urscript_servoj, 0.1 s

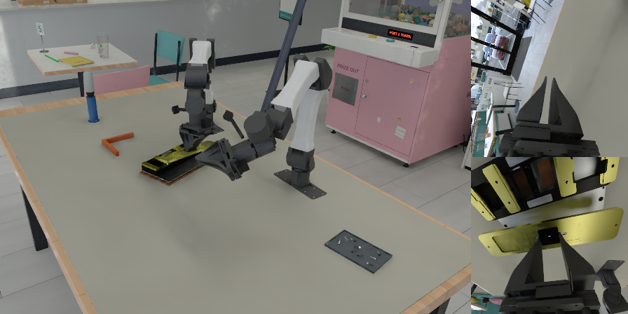R joints 54 33 68 72 87 -49, 323 23 91, 3 13 -99, -97 -23 -6, 33. L joints -22 -10 129 5 47 87, 445 296 199, 81 -41 -41, -51 -17 -84, 11. Camera 965 1171 723, -52 -72 -45, -82 58 3
servoj([0.9486, 0.5718, 1.1946, 1.2534, 1.5247, -0.8529]) # right
rq_move(142) # right
servoj([-0.3856, -0.1686, 2.2573, 0.0865, 0.8143, 1.5221]) # left
rq_move(219) # left

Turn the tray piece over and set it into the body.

servoj([0.9686, 0.6681, 1.1155, 1.3366, 1.5806, -0.9122]) # right
rq_move(177) # right
servoj([-0.4617, -0.1138, 2.1911, 0.1776, 0.8764, 1.5097]) # left
rq_move(218) # left
